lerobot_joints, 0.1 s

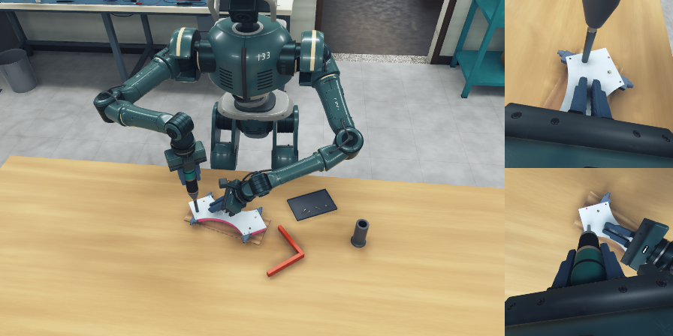R joints 83 36 -76 102 -94 101 -143, 451 -135 197, 0 0 -100, -48 88 0, 36. L joints 61 24 -88 88 -82 37 -45, 439 -81 48, -2 -77 -64, -100 3 0, 8. Torso joints 365. Base. Camera 1281 192 1123, -69 -11 -72, -12 99 -4
{"right_j1.pos": 82.8, "right_j2.pos": 35.7, "right_j3.pos": -76.4, "right_j4.pos": 102.1, "right_j5.pos": -93.8, "right_j6.pos": 100.7, "right_j7.pos": -143.2, "right_grip.pos": 33, "left_j1.pos": 61.4, "left_j2.pos": 24.3, "left_j3.pos": -87.6, "left_j4.pos": 87.9, "left_j5.pos": -82.1, "left_j6.pos": 37.4, "left_j7.pos": -45.5, "left_grip.pos": 7, "t1.pos": 365.3, "forward.pos": 0.0, "left.pos": 0.0, "turn_left.pos": 0.0}

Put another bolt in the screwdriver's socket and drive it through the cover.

{"right_j1.pos": 82.1, "right_j2.pos": 35.8, "right_j3.pos": -76.8, "right_j4.pos": 102.1, "right_j5.pos": -94.4, "right_j6.pos": 100.1, "right_j7.pos": -143.4, "right_grip.pos": 24, "left_j1.pos": 61.2, "left_j2.pos": 24.1, "left_j3.pos": -87.9, "left_j4.pos": 87.2, "left_j5.pos": -82.1, "left_j6.pos": 37.6, "left_j7.pos": -45.7, "left_grip.pos": 8, "t1.pos": 365.2, "forward.pos": 0.0, "left.pos": 0.1, "turn_left.pos": 0.0}
